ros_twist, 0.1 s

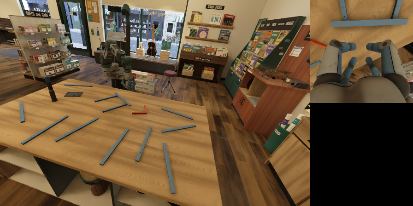R 536 343 153, -9 7 -99, -100 0 9, 45, tips 0 -33 158, 32 0 157, 0 32 157, -32 0 157. Base. Camera 1686 661 695, -86 -4 -51, -10 99 10

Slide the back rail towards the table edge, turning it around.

twist: {linear: {x: -0.005, y: -0.068, z: -0.023}, angular: {x: -0.12, y: -0.20, z: 0.01}}
gripper: {position: 0.046}
thumb: {thumb_x: 0.000, thumb_y: 0.000, thumb_z: 0.000}
index: {index_x: 0.000, index_y: 0.000, index_z: 0.000}
middle: {middle_x: 0.000, middle_y: 0.000, middle_z: 0.000}
ring: {ring_x: 0.000, ring_y: 0.000, ring_z: 0.000}
cmd_vel: {linear: {x: 0.000, y: 0.000}, angular: {z: 0.00}}
